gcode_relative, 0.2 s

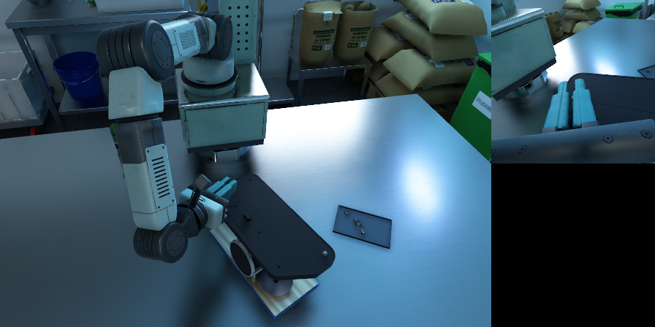R 366 -37 943, -70 67 -25, 69 73 1, 8. Camera 883 -114 1517, -70 16 -69, 20 98 2

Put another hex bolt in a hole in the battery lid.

G91 G1 X0.8 Y-6.7 Z-7.4 A0.7 B1.4 C-5.6 S0.2
